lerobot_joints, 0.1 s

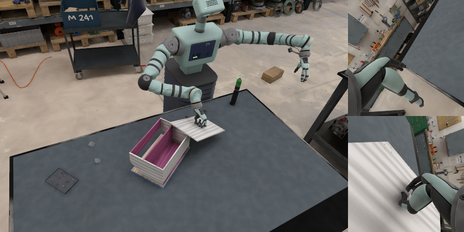R joints 55 62 -65 117 50 -83 70, 502 -225 129, 17 -36 -92, 91 40 1, 0, tips 15 32 90, 16 48 90, 5 38 53. L joints 51 82 -20 83 117 -89 18, 541 445 355, 1 0 -100, -94 34 -1, 81, tips 13 10 103, 18 -89 104, 3 -90 105. Torso joints 266. Base. Camera 1306 -831 1151, -64 34 -69, 43 90 5
{"right_j1.pos": 55.0, "right_j2.pos": 62.0, "right_j3.pos": -65.2, "right_j4.pos": 117.3, "right_j5.pos": 50.4, "right_j6.pos": -82.7, "right_j7.pos": 69.7, "right_grip.pos": 0, "right_thumb_x.pos": 15.3, "right_thumb_y.pos": 31.7, "right_thumb_z.pos": 89.6, "right_index_x.pos": 15.5, "right_index_y.pos": 48.3, "right_index_z.pos": 90.2, "right_middle_x.pos": 5.4, "right_middle_y.pos": 37.5, "right_middle_z.pos": 53.1, "left_j1.pos": 50.7, "left_j2.pos": 81.7, "left_j3.pos": -20.4, "left_j4.pos": 83.2, "left_j5.pos": 117.1, "left_j6.pos": -88.8, "left_j7.pos": 18.0, "left_grip.pos": 100, "left_thumb_x.pos": 12.7, "left_thumb_y.pos": 10.3, "left_thumb_z.pos": 103.3, "left_index_x.pos": 17.8, "left_index_y.pos": -89.1, "left_index_z.pos": 104.3, "left_middle_x.pos": 3.5, "left_middle_y.pos": -89.6, "left_middle_z.pos": 105.2, "t1.pos": 266.4, "forward.pos": 0.0, "left.pos": 0.0, "turn_left.pos": 0.0}

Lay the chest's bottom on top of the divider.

{"right_j1.pos": 55.1, "right_j2.pos": 63.0, "right_j3.pos": -64.4, "right_j4.pos": 117.6, "right_j5.pos": 51.9, "right_j6.pos": -80.7, "right_j7.pos": 69.0, "right_grip.pos": 0, "right_thumb_x.pos": 16.8, "right_thumb_y.pos": 44.7, "right_thumb_z.pos": 81.8, "right_index_x.pos": 18.5, "right_index_y.pos": 35.4, "right_index_z.pos": 81.6, "right_middle_x.pos": 5.5, "right_middle_y.pos": 37.5, "right_middle_z.pos": 53.0, "left_j1.pos": 50.7, "left_j2.pos": 81.8, "left_j3.pos": -20.4, "left_j4.pos": 83.3, "left_j5.pos": 117.1, "left_j6.pos": -88.8, "left_j7.pos": 18.0, "left_grip.pos": 100, "left_thumb_x.pos": 12.7, "left_thumb_y.pos": 10.3, "left_thumb_z.pos": 103.3, "left_index_x.pos": 17.8, "left_index_y.pos": -89.1, "left_index_z.pos": 104.3, "left_middle_x.pos": 3.5, "left_middle_y.pos": -89.6, "left_middle_z.pos": 105.2, "t1.pos": 266.5, "forward.pos": 0.0, "left.pos": 0.0, "turn_left.pos": 0.0}
